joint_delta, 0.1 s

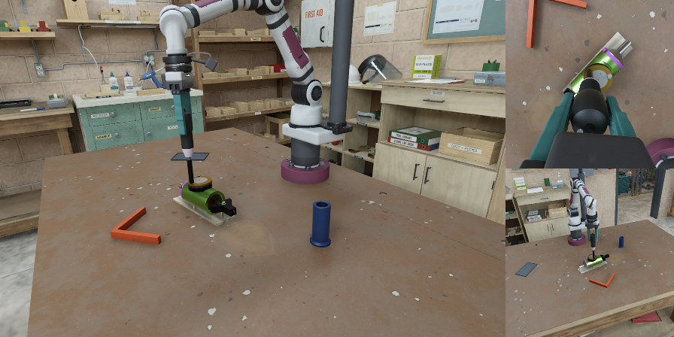R joints -4 26 84 -24 84 20, 429 29 242, 0 0 -100, -64 -77 0, 38. Camera 679 774 408, -48 -80 -35, -85 52 -3

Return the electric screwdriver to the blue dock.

R501497496500504498490
